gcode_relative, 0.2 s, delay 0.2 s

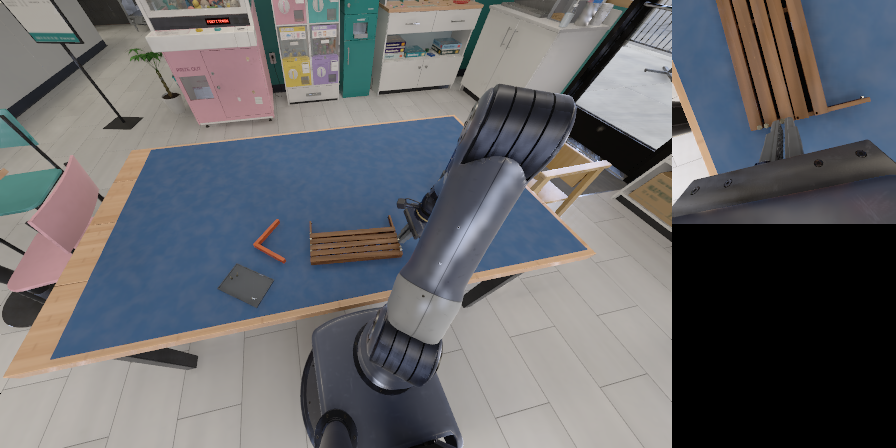R 379 -170 44, 3 32 -95, 100 -9 0, 6. Base. Camera 13 138 687, 59 -12 -80, -20 -98 0

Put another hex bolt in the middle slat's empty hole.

G91 G1 X0.5 Y-0.8 Z-1.2 A3.5 B-0.8 C-0.2 S5.0
